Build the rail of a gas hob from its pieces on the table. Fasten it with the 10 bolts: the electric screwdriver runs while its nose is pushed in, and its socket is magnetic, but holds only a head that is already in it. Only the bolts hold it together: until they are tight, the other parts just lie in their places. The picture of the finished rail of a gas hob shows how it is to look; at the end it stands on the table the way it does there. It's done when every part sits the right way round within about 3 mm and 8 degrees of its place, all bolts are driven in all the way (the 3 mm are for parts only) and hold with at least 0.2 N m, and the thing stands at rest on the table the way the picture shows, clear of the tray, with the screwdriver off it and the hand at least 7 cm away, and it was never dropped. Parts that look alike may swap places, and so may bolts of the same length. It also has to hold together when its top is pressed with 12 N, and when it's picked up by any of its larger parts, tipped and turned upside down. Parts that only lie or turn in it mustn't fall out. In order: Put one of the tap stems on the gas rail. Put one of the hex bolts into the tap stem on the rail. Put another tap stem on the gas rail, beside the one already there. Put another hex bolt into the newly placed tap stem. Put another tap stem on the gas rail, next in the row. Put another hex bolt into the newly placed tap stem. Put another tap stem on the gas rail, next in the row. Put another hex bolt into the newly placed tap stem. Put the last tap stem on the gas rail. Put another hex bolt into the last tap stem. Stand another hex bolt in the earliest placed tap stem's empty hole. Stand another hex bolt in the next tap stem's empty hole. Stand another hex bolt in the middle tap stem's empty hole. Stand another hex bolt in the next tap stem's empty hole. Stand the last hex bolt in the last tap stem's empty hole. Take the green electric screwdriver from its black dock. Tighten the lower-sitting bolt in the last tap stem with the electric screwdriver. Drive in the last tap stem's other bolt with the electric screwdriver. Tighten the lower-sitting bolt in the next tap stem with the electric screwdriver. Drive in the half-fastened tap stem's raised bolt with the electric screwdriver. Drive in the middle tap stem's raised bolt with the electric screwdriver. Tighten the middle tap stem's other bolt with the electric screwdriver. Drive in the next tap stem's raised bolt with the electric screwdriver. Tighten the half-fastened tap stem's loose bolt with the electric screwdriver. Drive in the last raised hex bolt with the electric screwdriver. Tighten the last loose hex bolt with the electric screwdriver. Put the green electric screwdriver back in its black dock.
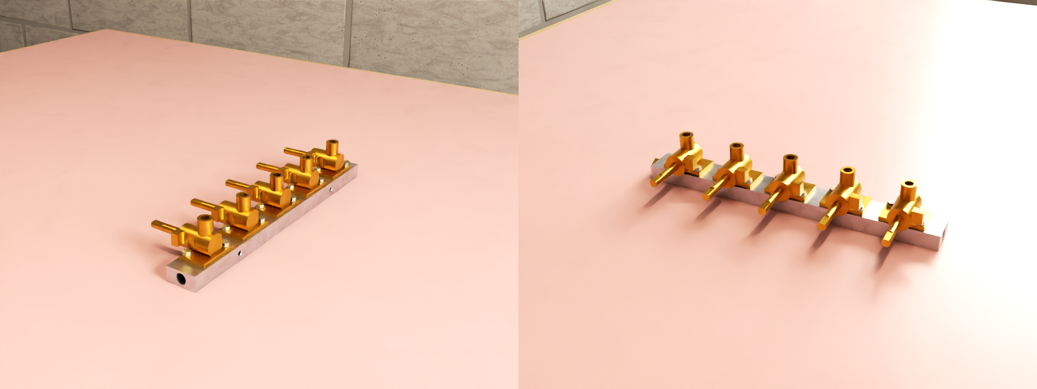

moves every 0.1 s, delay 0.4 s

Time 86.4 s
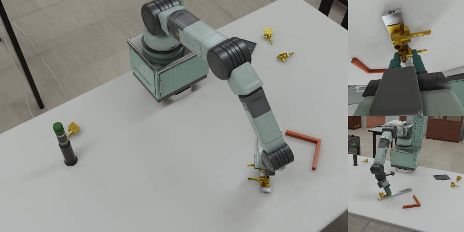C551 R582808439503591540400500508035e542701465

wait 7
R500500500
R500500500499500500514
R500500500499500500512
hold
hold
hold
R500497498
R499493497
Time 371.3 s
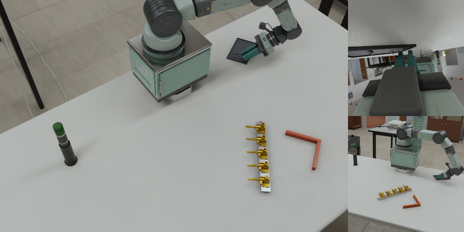C551 R578810580419557486516500401014e580713567

hold
R500502500
R500500500
hold
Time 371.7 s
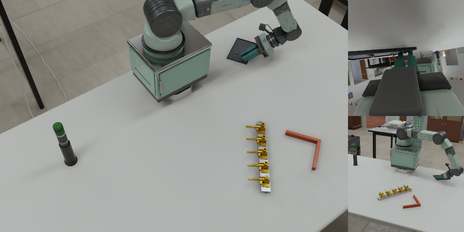C551 R579812580419557486516500401014e580715567

hold
hold
hold
hold
hold
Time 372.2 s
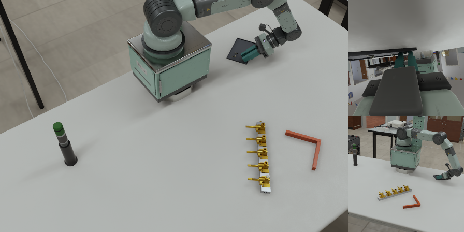C551 R579812580419557486516500401014e580715567

R500500500500500500487
hold
hold
hold
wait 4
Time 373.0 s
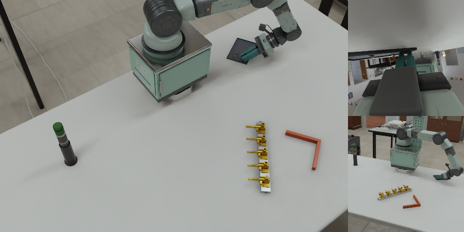C551 R579812580419557486516500401009e580715567

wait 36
R500496500
R500488499
R500480493500502498500
R500474482501505495500
R500474470501507492500
R500479460500509490500
R500484453500511489500
R501487450500513487500
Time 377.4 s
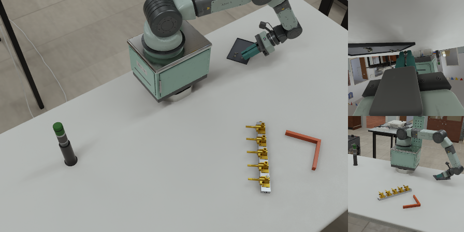C551 R579808579420558487515500401009e580709566

R501489449499513486500
R501490449498514485500
R502492450497515485500
R503494450496515484500
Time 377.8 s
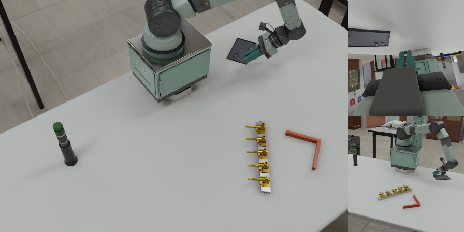C551 R579799563428569498502499400009e578690553

R503495448495515484500
R503495449494515484500
R503495448493516484500
R502495447492516485500
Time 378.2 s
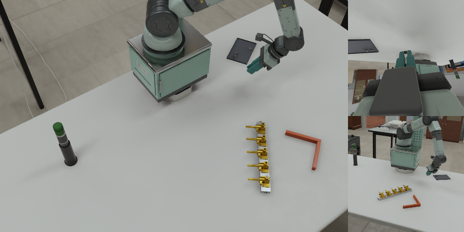C551 R579794541445583510481499402009e572674538

R502496447492516485500
R503496445491516485500
R503497444490516486500
R502499445489515487500
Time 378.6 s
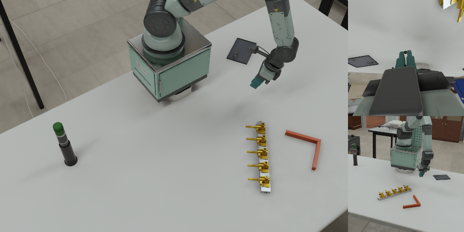C551 R581792519470595513458499409009e563664525

R501500444488515488500
R501499443488515489500
R501500444489515489500
R500501444489514490500
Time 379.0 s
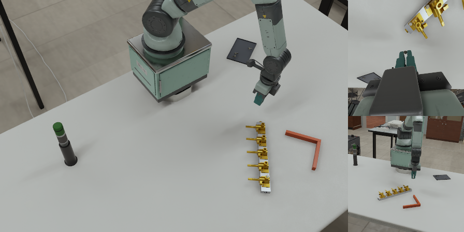C551 R582791496493600505438499422009e556659514

R499503442488513492500
R499505444489511493500
R499508451491509494500
R499512462493507496500
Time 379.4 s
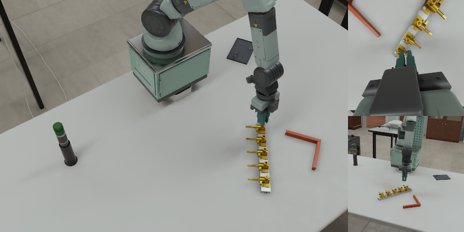C551 R583791471509599488422500438009e552660506

R500515475495505498500
R500514489497503499500
R500510497
hold
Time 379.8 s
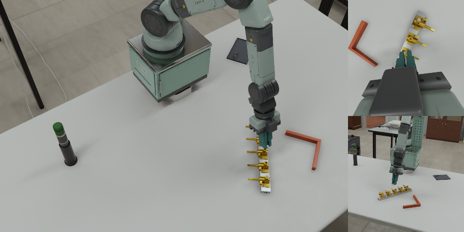C551 R583793448516594471412500452009e552665496

hold
hold
hold
hold
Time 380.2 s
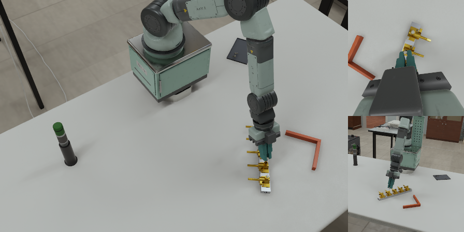C551 R583798441517592465410500457009e554671493

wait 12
R500502500
R500503500
R500504500
R500505500
R500504500
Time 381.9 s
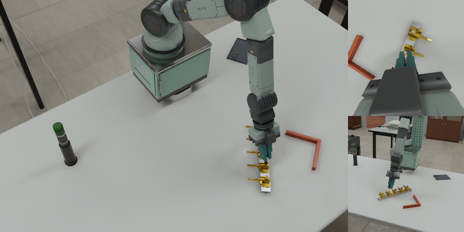C551 R583798441517592465410500457009e554671493

R500502500
R500502500
R499502500
R500502500
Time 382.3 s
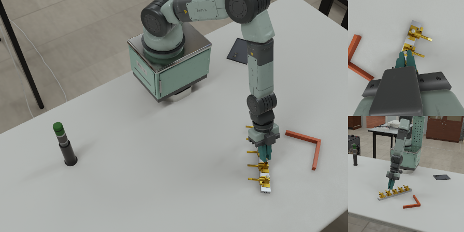C551 R582801441517592465410500457009e555672492

R500503500
R500503499
R500502500
R500502500
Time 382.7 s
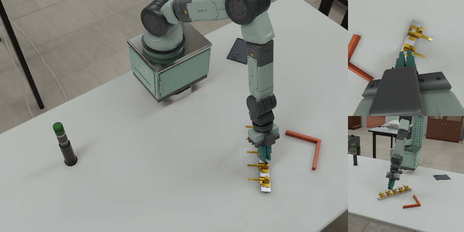C551 R582801441517592465410500457009e555673492

R500503500
hold
hold
hold
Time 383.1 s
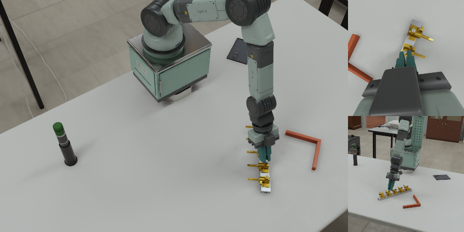C551 R582802441517592465410500457009e555674491

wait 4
R500500500500500500514
R500500500500500500504
hold
R499497501
R499493502
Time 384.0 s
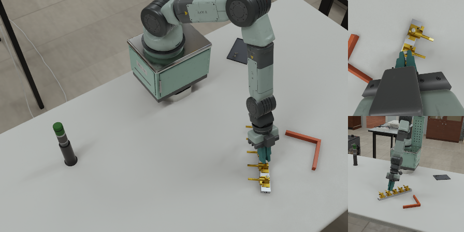C551 R582803441517592465410500457009e555675491

R498489504
R497487505500500500526
R498488505
R499491504
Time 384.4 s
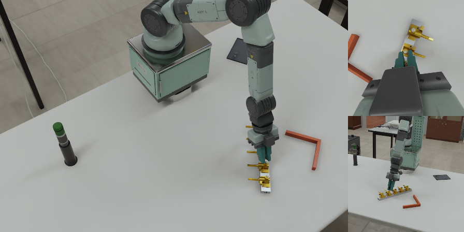C551 R582802441517592465410500457013e555674491

R499495502
hold
hold
R500500500
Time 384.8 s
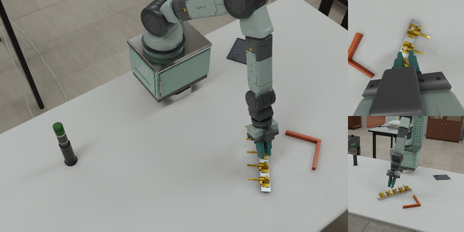C551 R581797443517592465410500457025e553670494

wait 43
Re496499496
hold
hold
Re495499495
hold
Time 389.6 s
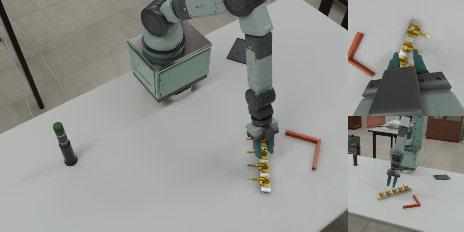C551 R581796443517592465410500457039e553668494

R500499501e494498495
R502493504500497500500
R505487509500494501500
R511486520499488502500
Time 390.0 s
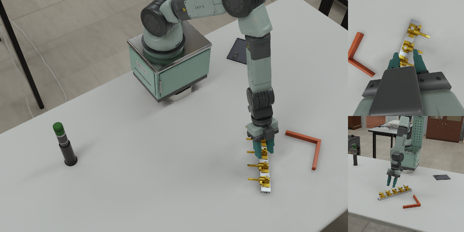C551 R581796443517592465410500457039e551668493

R515488530498482503500
R518490536498477504500
R520493540497474504500
R520495541497473504500
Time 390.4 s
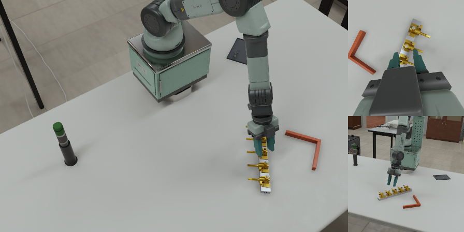C551 R582793445518592466412499453039e550666493

R519496539496472504500
R517498537495472503500
R517500538495471503500
R516500536494471503500
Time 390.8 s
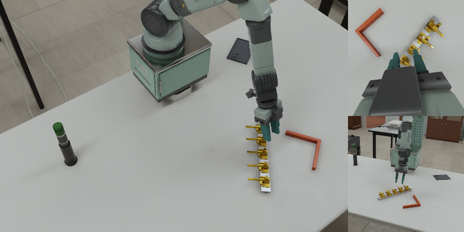C551 R589789460524592469431493428039e550661501

R515500536494471502500
R513500535493471501500
R512500535492472501500
R511500534492472501500
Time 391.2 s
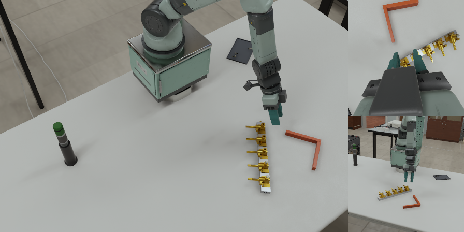C551 R597788477531592474468484407039e551659506

R510501533491472501500
R509501533491472500500
R508501533491472500500
R507501534489472500500
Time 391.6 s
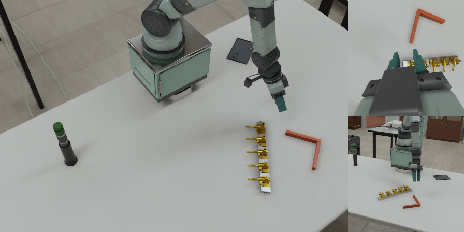C551 R603788492539590479510473404039e553658510

R507502534488472499500e509503519
R505502532489473498500
R504502533488473498500
R503502534487473498500
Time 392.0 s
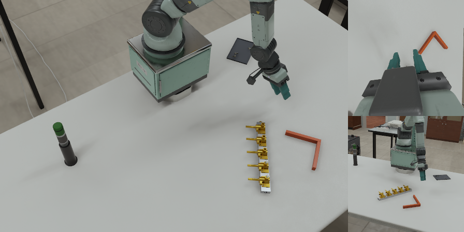C551 R606788506546588485548462421039e556659516

R502503534486473498500
R501503534486474497500
R499503535486474496500
R497504534485475496500
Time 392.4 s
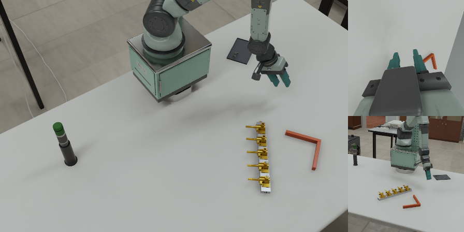C551 R609789521553584490573449455039e560660525

R497504533485475496500
R495504534484475496500
R494505534484476495500
R493505535483476494500
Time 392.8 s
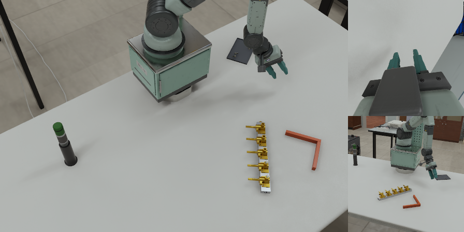C551 R609790536559580495580440498039e563662539

R492505534483477494500
R490505535482477494500e495514543
R490506535482477494500
R490507535482478494500
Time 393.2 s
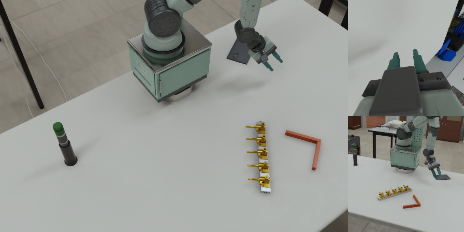C551 R607792550566575500569440540039e565666556

R489507537481479493500
R487508538481480493500
R486510539481480492500
R485512541481480492500e476523543
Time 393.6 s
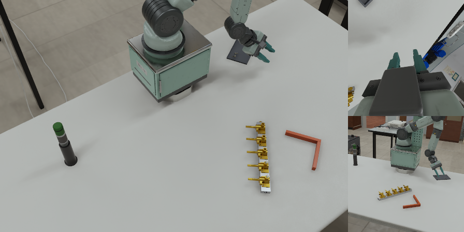C551 R603794565571570505544450575039e562673574

R485513539482482492500e485520528
R487514533485486494500e495518514
R489515526487489495500e501518508
R493513516492492496500e504515504
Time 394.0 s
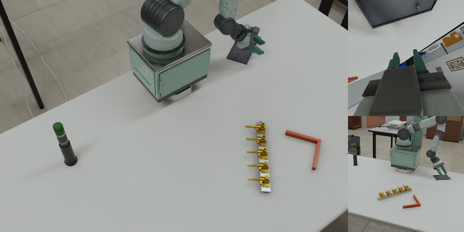C551 R597798582576564509512472595039e553681596

R496510507496495498500e505512501
R499505503498498499500
hold
hold
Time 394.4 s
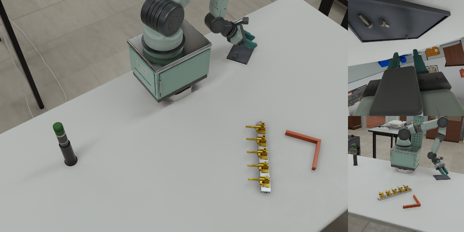C551 R592804596580558512489495599039e549690605

hold
hold
hold
hold
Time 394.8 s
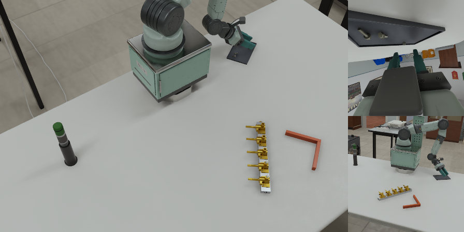C551 R591807598581557513484500599039e550693605

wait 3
R500501500500500500475
R500503500500499500500
R500505500
R500506500500499500500
R500506500500499500500
R501506500500499500500
R501505501500499500500
R500505500
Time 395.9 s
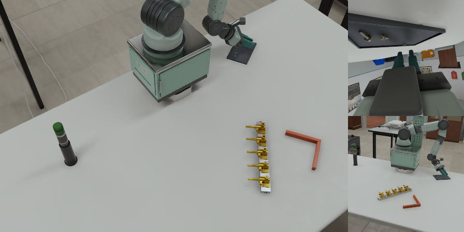C551 R591808598581557514484500599013e550694606

R500505500
R500505500
R500504500
R500503500
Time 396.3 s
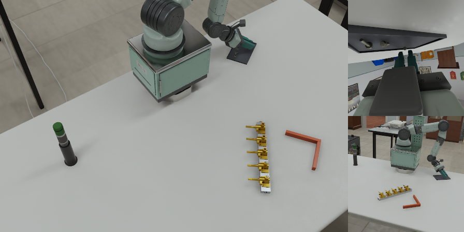C551 R591810598581557515482500598014e551697606

R500502500
R500502500
R500500500
hold
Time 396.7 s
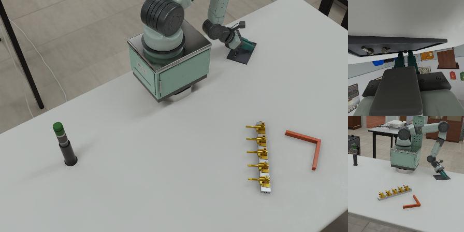C551 R591812598581557515482500598014e551699606

hold
hold
hold
hold
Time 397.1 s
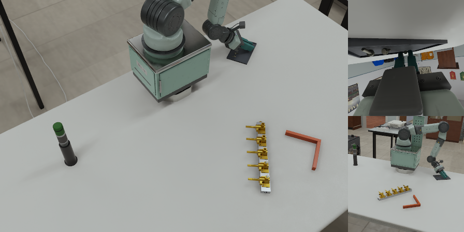C551 R591812598581557515482500598014e551699607

hold
R500500500500500500487
hold
hold
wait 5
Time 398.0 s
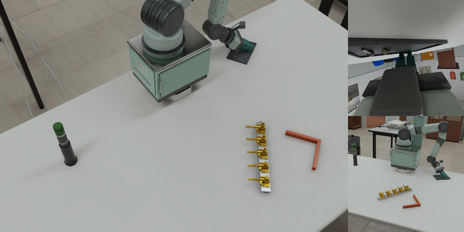C551 R591812598581557515482500598009e551699606

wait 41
R500499500
R500492500
R501484497500501500500
R505477487501506501500e494475495
R509474474503512502500e493471493
R513476462504518502500e494473492
R516481454504522503500e498477489
R517485451505525504500
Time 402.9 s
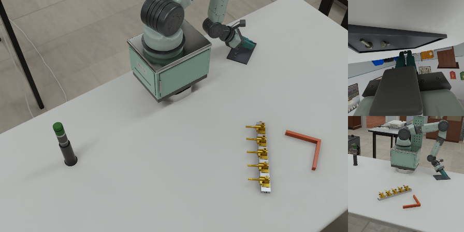C551 R591809598581557514482500598009e551696606

R515488451506525504500
R514490451507526503500
R512491453508526503500
R510492453510527503500
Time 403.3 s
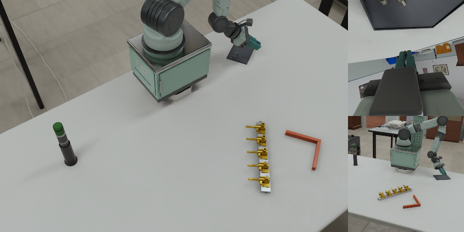C551 R597799582580560498507494600009e549684602

R508493456511526502500
R506494456511526501500e511486467
R504495456511526501500
R503496456512526501500
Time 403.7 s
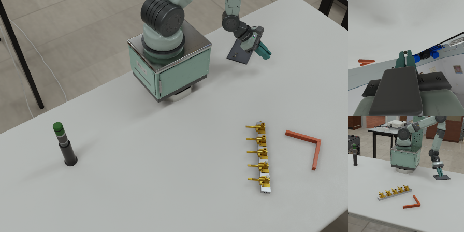C551 R603794561571565475544485588009e554676591

R501496458513526501500
R500497459513526500500
R498498460513526499500
R496499459513526499500
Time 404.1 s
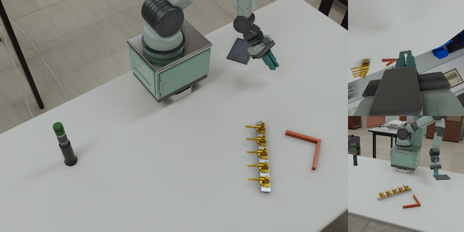C551 R606792542557572461575474561009e559670577

R494499460513525499500
R493499461514525498500
R491499461514525497500
R489500460514526497500
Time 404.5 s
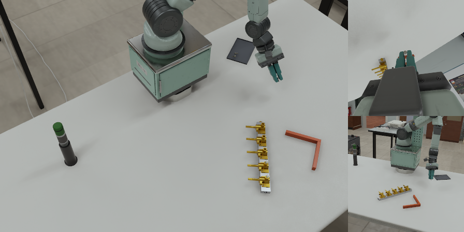C551 R606791524541581457591465521009e562665563

R489500462514525497500
R487500463514525496500
R486500464514525495500
R486501465515524494500
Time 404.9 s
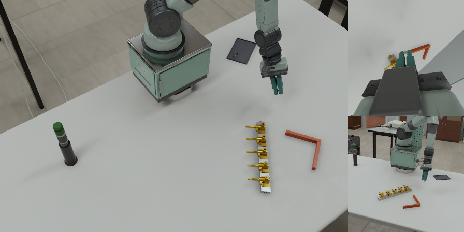C551 R603790507527588462590463479009e563663548

R487501466515524492500
R487501467515524491500
R487501468515523491500e474500445
R486502466516524491500e470504446
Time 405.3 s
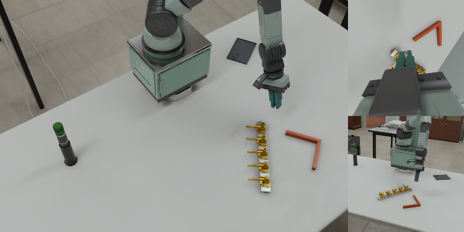C551 R597790491520594472573467440009e561661530

R487503465515524490500e467507446
R485504462513523490500e464510448
R484506461511522490500e469512458
R485510466509518492500
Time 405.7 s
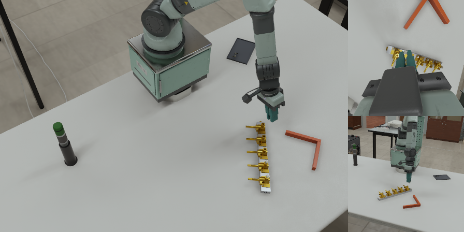C551 R592791476524596486542477412009e552660505

R489513474507513495500
R494513486504508498500
R497511495502504499500
R499506499
